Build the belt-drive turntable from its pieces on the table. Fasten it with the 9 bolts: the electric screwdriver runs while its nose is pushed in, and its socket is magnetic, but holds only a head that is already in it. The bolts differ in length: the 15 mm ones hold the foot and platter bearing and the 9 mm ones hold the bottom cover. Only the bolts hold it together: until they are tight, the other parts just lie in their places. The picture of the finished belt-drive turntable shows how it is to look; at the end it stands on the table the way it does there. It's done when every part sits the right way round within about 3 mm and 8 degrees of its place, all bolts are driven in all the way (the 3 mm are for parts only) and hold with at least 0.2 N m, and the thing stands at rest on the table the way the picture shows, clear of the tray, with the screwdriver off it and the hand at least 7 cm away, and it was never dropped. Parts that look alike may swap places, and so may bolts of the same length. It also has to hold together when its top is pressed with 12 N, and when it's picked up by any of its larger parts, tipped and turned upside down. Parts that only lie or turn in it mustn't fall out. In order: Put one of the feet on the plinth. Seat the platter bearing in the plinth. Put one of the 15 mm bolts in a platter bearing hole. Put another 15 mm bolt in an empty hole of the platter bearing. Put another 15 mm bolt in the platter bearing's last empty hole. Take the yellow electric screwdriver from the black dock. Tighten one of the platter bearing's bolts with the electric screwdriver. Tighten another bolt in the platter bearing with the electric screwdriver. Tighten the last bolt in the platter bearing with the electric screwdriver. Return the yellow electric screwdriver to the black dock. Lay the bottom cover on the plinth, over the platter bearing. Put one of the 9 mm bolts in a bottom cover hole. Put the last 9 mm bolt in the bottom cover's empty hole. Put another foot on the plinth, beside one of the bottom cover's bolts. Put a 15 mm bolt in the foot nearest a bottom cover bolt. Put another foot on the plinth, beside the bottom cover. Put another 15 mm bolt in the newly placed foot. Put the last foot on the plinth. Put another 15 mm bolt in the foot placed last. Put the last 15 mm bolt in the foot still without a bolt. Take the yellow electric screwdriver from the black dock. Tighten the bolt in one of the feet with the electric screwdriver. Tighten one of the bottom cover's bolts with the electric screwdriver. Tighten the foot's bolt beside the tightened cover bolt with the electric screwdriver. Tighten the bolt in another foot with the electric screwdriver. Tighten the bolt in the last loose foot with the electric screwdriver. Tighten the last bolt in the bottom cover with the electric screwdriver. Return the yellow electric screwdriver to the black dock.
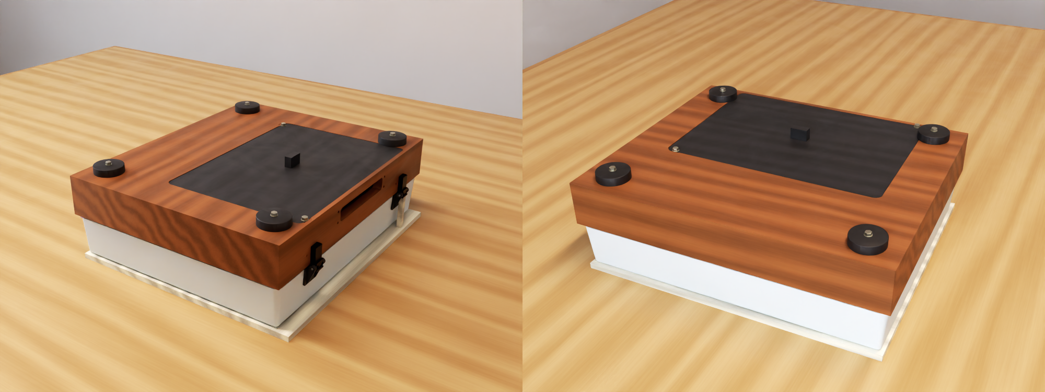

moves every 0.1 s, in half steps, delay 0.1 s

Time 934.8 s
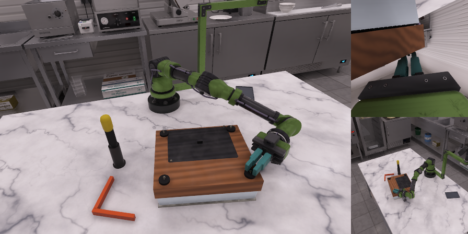C536 R546617344428513432568500427013e525587423

hold
hold
hold
hold
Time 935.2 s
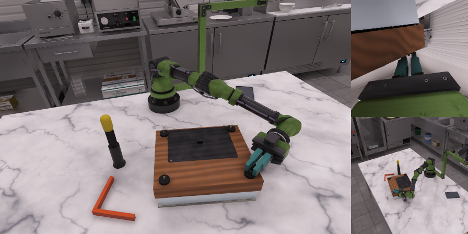C536 R546617344428513432568500427013e525588423

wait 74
R500500500500500500540
R500488500500500500540
R497470500500500500540
R482454504501504498540
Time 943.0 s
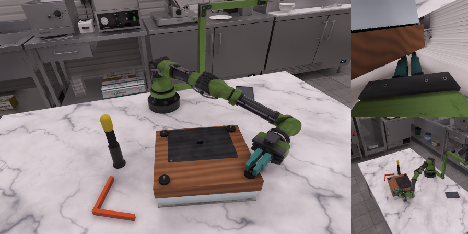C536 R546616344428513432568500427013e525587423

R462444512504506495540
R439446520506510492500
R421454527510516490500
R410466531512520487500
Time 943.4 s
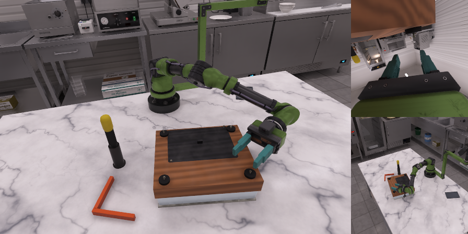C536 R539605346426517435566500425059e517573420

R404474534512522484500e428422500
R400478536512522484500
R400480536512522484500
R403486538510522483500
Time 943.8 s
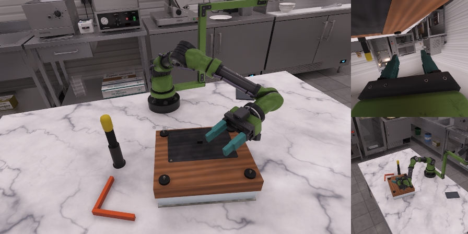C536 R522599352421528446556500417058e502556420

R405490539510522483500e429446520
R405492542509522481500
R405492545509522481500
R407490546509522481500e430454535
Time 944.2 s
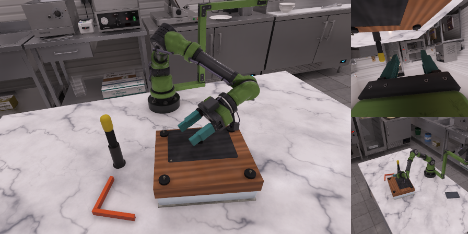C536 R499596361418543462542500409058e487543424

R407488546509524481500
R405486545507524480500
R408486545505522479500e435462552
R409486540505522479500
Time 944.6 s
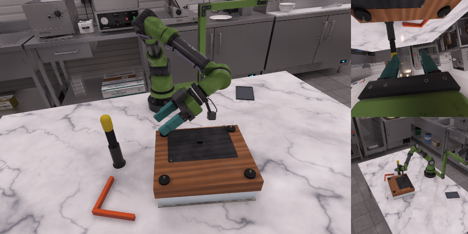C536 R479593371420555477527500404058e472534433

R409486533505524479500
R407484526504524478500e449480550
R403482521503522480500
R403484518501522481500
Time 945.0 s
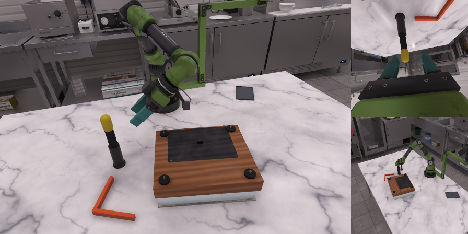C536 R463591378426566490513500401058e460528444

R405490515500522480500e479486539
R419500513500520480500e490488530
R436510510499518482500e495494516
R461526506499514487500e499500502
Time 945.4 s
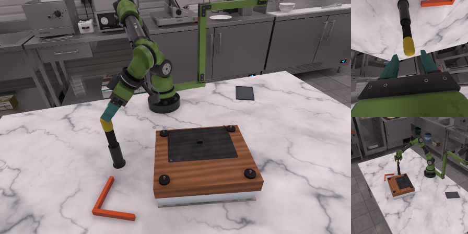C536 R442588381436577502497500400058e455525452

R483540500
R500542497e505504486
R501532498500500500500
R500518497
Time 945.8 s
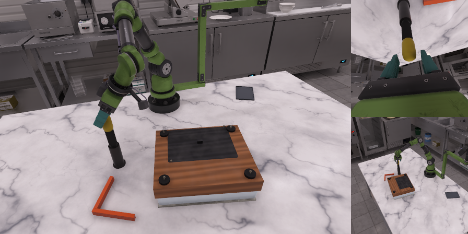C536 R435596382443582506489500401058e454525451

hold
hold
hold
hold
hold
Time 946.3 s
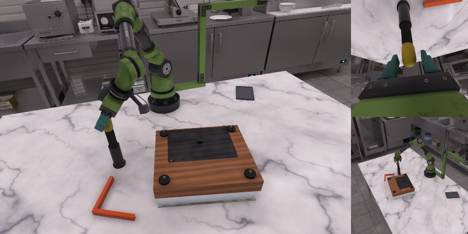C536 R435598382443582506489500401058e454526450

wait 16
R500502500
R500506500
R499512502
R499514502
R499514502
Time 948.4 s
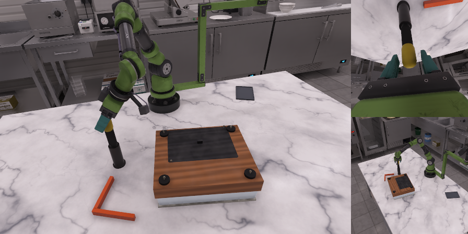C536 R435599382443582506489500401058e454526450

R500514500
R500514500
R500512500
R498508499
